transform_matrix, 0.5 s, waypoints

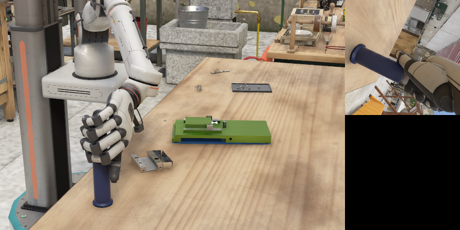R 385 -843 895, -69 -66 -28, 70 -71 -4, 0, tips 88 138 113, 31 86 133, 7 73 120, -17 66 104, -42 77 114. Base. Camera 951 -1918 1415, -27 90 -34, 96 29 0
matrix: 0.179 0.700 -0.691 0.385 0.224 -0.713 -0.665 -0.843 -0.958 -0.036 -0.285 0.895; gripper: 0.000; thumb: 0.088 0.138 0.113; index: 0.031 0.086 0.133; middle: 0.007 0.073 0.120; ring: -0.017 0.066 0.104; little: -0.042 0.077 0.114
base: 0.000 0.000 0.000

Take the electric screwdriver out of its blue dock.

matrix: 0.178 0.706 -0.685 0.386 0.236 -0.707 -0.667 -0.845 -0.955 -0.043 -0.292 0.894; thumb: 0.091 0.137 0.113; index: 0.031 0.082 0.130; middle: 0.007 0.071 0.116; ring: -0.017 0.065 0.100; little: -0.042 0.076 0.113
